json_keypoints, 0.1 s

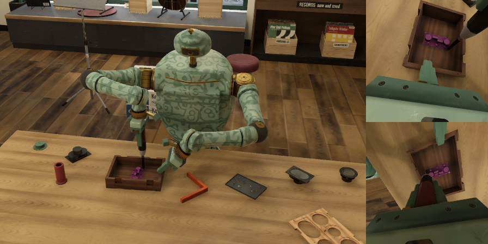R 516 -167 157, 1 2 -100, 100 -5 1, 31. L 583 -70 65, 5 -65 -76, -100 -7 0, 0. Base. Camera 1918 236 1089, -86 -14 -50, -16 99 1
{"right": {"points": [514.3, -169.0, 276.9, 490.0, -165.4, 156.6, 541.4, -167.8, 157.2]}, "left": {"points": [577.7, 8.8, 156.1, 573.1, -70.4, 65.5, 593.1, -68.9, 65.4]}, "base": [0.0, 0.0, 0.000]}

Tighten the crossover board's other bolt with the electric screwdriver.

{"right": {"points": [517.8, -165.9, 275.8, 497.7, -163.3, 155.7, 539.1, -165.2, 155.9]}, "left": {"points": [578.3, 7.9, 152.6, 572.7, -70.8, 61.6, 594.6, -69.2, 61.5]}, "base": [0.0, 0.2, 0.000]}
